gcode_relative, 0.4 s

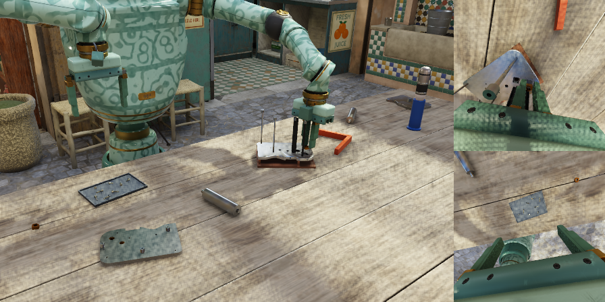R 409 -239 221, 0 0 -100, 0 -100 0, 110. L 605 287 64, 1 -7 -100, 99 15 0, 14. Base. Camera 1382 -554 553, -74 53 -42, 58 82 0

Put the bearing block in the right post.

T2 G91 G1 X-0.6 Y-0.5 Z-9.4 A0.0 B0.0 C0.0 S0.1
